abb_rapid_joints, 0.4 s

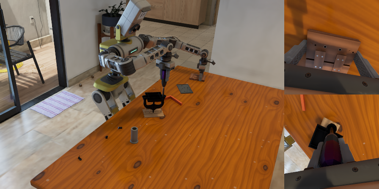R joints 101 33 -81 103 -77 103 -7, 412 -109 255, 1 1 -100, 98 -20 0, 32. L joints 62 68 -71 58 -95 78 2, 440 563 18, 0 -1 -100, 22 -97 1, 103. Torso joints 348. Base. Camera 1086 -1568 993, -44 77 -47, 86 51 3
T_ROB_R: MoveAbsJ [101.2,33.5,-80.8,102.8,-77.4,102.7,-7.0], vmax, fine, tool0;
T_ROB_R: g_MoveTo 32.2;
T_ROB_L: MoveAbsJ [61.5,68.1,-70.7,58.3,-94.7,78.3,2.0], vmax, fine, tool0;
T_ROB_L: g_MoveTo 102.9;
Set_torso [347.8];
Set_base [0.0,0.0,0.0];

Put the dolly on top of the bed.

T_ROB_R: MoveAbsJ [100.6,33.5,-81.1,103.0,-77.9,102.3,-7.0], vmax, fine, tool0;
T_ROB_R: g_MoveTo 22.2;
T_ROB_L: MoveAbsJ [61.6,68.0,-70.8,58.4,-94.9,78.4,2.1], vmax, fine, tool0;
T_ROB_L: g_MoveTo 92.7;
Set_base [-0.1,0.0,0.0];
